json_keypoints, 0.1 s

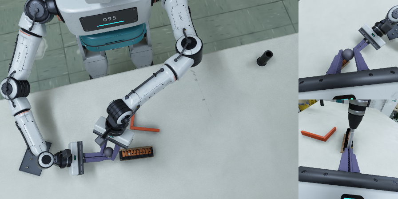R 585 -124 53, 10 89 -44, 99 -11 0, 2. L 592 -110 206, 34 -31 -89, -63 -78 3, 35. Base. Camera 727 7 1278, -27 7 -96, 22 97 1
{"right": {"points": [573.4, -230.7, 106.5, 574.1, -122.6, 53.2, 596.2, -125.0, 53.3]}, "left": {"points": [551.2, -72.8, 312.0, 574.7, -131.7, 206.4, 609.6, -88.8, 204.7]}, "base": [0.0, 0.0, 0.000]}

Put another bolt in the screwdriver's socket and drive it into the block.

{"right": {"points": [573.2, -231.5, 107.6, 575.1, -123.0, 55.3, 595.1, -125.2, 55.4]}, "left": {"points": [550.5, -73.9, 312.8, 576.5, -128.9, 206.8, 605.4, -93.3, 205.4]}, "base": [-0.2, 0.0, 0.000]}
